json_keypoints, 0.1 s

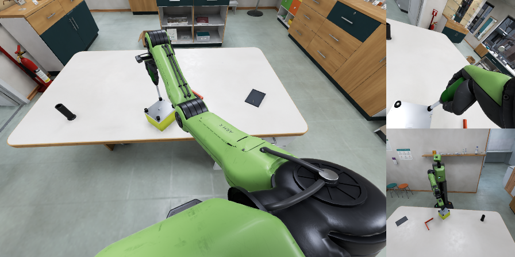R 739 -76 1006, -1 -1 -100, 98 19 -1, 28, tips 16 24 124, 24 67 125, 7 67 125, -10 43 56. Base. Head -22 56. Camera 117 -27 1435, 52 -21 -83, -38 -93 0
{"arm": {"points": [740.1, -74.4, 1126.0, 715.7, -80.5, 1006.3, 762.7, -71.2, 1005.8], "thumb": [15.5, 23.9, 124.1], "index": [24.3, 67.0, 125.4], "middle": [6.7, 66.7, 125.2], "ring": [-9.9, 42.8, 55.6]}, "base": [0.0, 0.0, 0.000], "head": [-0.385, 0.977]}

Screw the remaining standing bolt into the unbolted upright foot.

{"arm": {"points": [738.7, -75.3, 1124.9, 721.9, -79.7, 1005.0, 754.2, -73.3, 1004.8], "thumb": [18.9, 56.0, 112.0], "index": [21.3, 49.3, 119.6], "middle": [6.1, 51.7, 119.2], "ring": [-9.9, 42.5, 55.8]}, "head": [-0.385, 0.975]}
